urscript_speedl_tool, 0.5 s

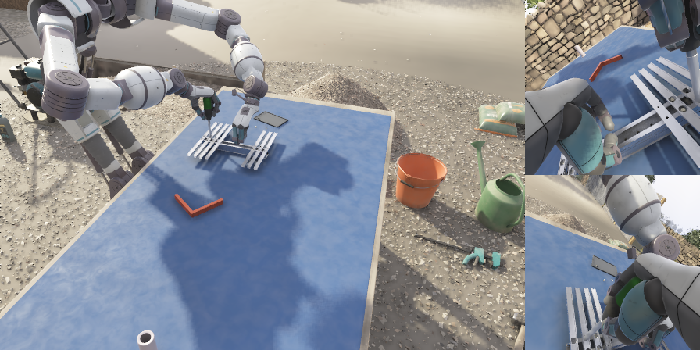R -222 815 1553, 17 98 12, 78 -21 60, 21, tips 21 36 153, 33 76 155, 9 77 154. L -82 923 1491, -4 99 -13, 30 13 95, 0, tips 24 -44 133, 27 -72 136, 9 -54 93. Base. Camera 968, 1 59 81, 100 -2 0

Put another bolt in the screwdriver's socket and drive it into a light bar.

speedl(in_tool([-0.001, 0.002, -0.011, 0.00, 0.00, 0.00]), a=5) # right
rq_move(243) # right
set_thumb([0.000, 0.000, 0.000]) # right
set_index([0.000, 0.000, 0.000]) # right
set_middle([0.000, 0.000, 0.000]) # right
speedl(in_tool([0.000, 0.000, 0.000, 0.00, 0.00, 0.00]), a=5) # left
rq_move(255) # left
set_thumb([0.000, 0.000, 0.000]) # left
set_index([0.000, 0.000, 0.000]) # left
set_middle([0.000, 0.000, 0.000]) # left
set_base([0.000, 0.000, 0.000])
